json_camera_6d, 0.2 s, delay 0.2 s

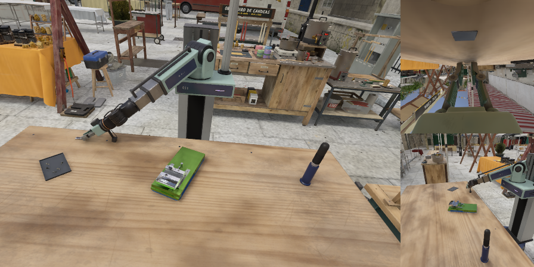R -606 14 1067, -87 41 28, 1 56 -83, 16. Base. Camera 686, 8 -82 -57
{"arm": {"position": [-0.606, 0.014, 1.067], "rotation": [0.498, 0.714, 0.492, 0.006, 0.565, -0.825], "gripper": 0.016}, "base": [0.000, 0.000, 0.000]}

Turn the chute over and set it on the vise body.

{"arm": {"position": [-0.605, 0.003, 1.059], "rotation": [0.550, 0.686, 0.476, 0.005, 0.568, -0.823], "gripper": 0.000}, "base": [0.000, 0.000, 0.000]}
